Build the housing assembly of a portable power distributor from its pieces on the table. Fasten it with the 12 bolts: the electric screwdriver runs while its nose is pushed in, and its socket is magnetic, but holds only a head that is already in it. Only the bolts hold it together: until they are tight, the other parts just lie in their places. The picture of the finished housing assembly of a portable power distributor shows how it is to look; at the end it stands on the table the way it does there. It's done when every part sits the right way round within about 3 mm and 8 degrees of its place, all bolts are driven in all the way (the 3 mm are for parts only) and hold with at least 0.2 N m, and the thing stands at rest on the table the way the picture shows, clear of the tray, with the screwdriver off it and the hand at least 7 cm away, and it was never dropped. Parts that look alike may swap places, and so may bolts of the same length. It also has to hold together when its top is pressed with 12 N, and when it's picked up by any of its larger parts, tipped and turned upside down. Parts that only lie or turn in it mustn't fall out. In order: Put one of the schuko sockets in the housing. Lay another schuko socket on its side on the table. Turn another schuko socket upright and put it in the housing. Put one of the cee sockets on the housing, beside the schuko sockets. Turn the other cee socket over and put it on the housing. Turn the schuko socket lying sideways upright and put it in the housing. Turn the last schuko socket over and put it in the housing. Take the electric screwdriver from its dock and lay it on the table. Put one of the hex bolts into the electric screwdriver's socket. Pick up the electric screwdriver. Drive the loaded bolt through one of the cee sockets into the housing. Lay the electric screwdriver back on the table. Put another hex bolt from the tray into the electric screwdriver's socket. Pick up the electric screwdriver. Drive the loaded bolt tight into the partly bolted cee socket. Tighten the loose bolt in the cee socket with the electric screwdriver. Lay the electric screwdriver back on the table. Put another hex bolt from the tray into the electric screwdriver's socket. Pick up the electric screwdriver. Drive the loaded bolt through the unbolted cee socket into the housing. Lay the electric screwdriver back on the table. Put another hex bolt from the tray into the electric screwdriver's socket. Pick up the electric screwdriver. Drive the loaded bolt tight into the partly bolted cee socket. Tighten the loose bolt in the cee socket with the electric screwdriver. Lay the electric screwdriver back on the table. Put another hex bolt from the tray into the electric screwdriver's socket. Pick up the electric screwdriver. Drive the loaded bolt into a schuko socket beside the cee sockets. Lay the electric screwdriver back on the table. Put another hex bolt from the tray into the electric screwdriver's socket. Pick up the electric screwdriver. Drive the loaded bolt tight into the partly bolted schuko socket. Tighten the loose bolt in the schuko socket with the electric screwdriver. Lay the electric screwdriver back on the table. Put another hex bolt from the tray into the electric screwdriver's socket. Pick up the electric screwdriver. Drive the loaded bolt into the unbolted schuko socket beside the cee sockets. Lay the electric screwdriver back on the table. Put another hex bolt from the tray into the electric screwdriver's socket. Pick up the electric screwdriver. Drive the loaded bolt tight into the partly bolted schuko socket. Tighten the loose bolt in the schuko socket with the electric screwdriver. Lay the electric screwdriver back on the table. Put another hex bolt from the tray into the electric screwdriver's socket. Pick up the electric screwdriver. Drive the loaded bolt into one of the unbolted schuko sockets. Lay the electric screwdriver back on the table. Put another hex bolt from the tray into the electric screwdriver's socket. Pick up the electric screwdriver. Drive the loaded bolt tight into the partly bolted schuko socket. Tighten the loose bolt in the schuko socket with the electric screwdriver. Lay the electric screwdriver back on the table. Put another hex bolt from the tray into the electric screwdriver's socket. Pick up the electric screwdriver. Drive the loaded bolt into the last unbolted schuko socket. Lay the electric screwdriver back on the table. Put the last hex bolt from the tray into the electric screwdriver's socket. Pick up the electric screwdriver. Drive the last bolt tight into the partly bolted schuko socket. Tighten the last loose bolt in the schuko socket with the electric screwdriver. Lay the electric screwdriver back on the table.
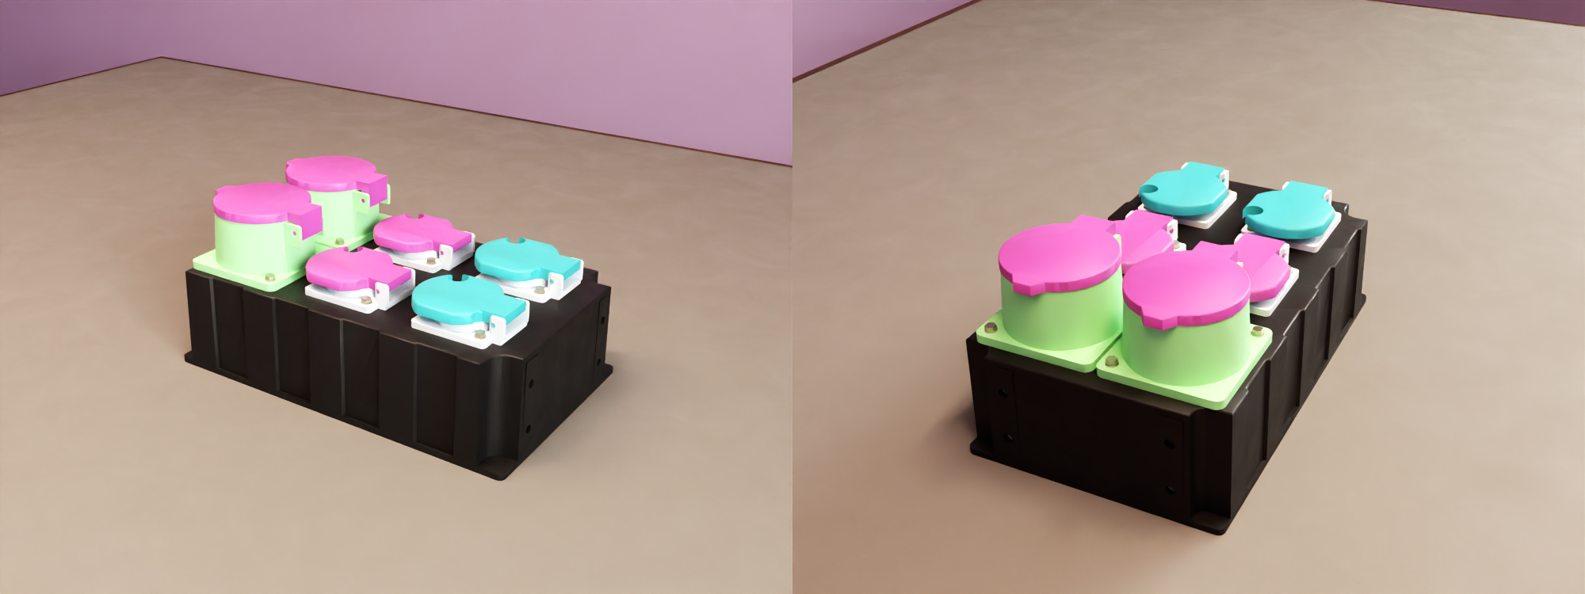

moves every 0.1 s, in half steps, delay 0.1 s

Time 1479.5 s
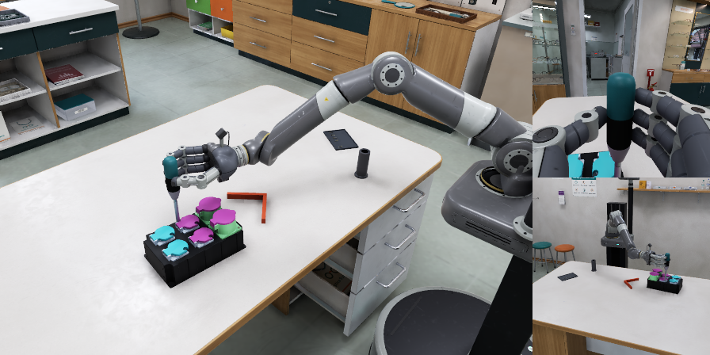C535 R440669494414500450450500586030t500471675i530524678m500524678r470524678e581612529

hold
hold
hold
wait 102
R500498497
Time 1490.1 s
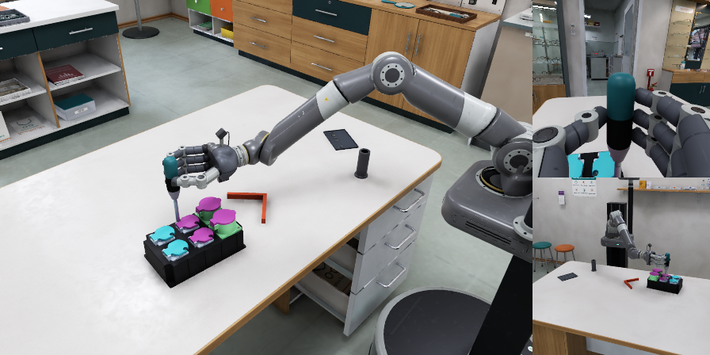C535 R440669494414500450450500586030t500471675i530524678m500524678r470524678e581612529

hold
hold
hold
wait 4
R501496498497500500500
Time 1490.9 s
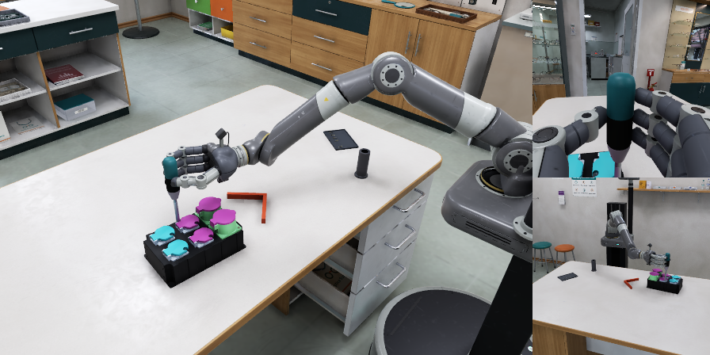C535 R440669493414501450450500586030t500471675i530524678m500524678r470524678e580612529

hold
R500498500
hold
hold
hold
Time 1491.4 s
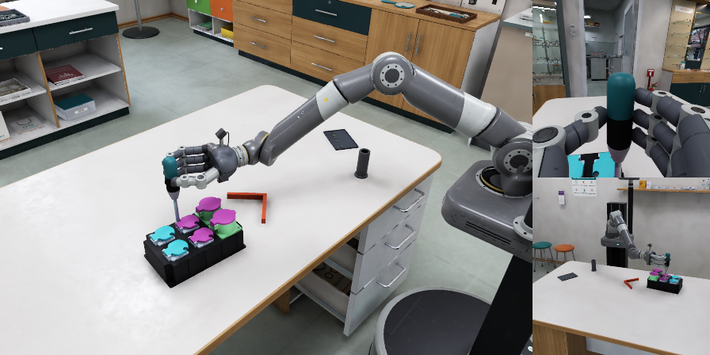C535 R440669493414500450450500586030t500471675i530524678m500524678r470524678e580612529

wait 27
R501498498
hold
hold
R500498497
hold
R501498498
Rm500486495
hold
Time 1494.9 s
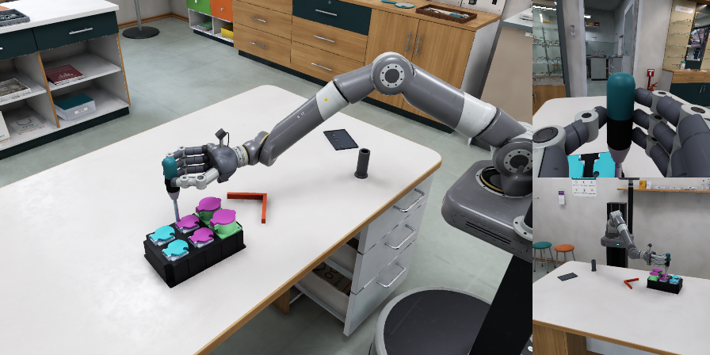C535 R440669493414500450450500586030t500471675i530524678m500524678r470525678e580612529

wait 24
Rr500487497
hold
hold
Rr500487496
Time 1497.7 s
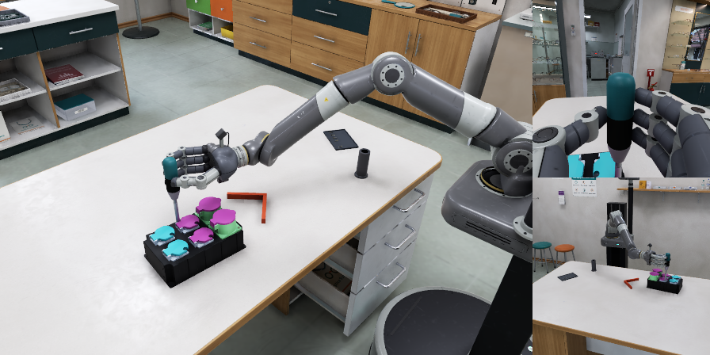C535 R440669493414500450450500586030t500471675i530524678m500524678r470525678e580612529

hold
hold
hold
hold
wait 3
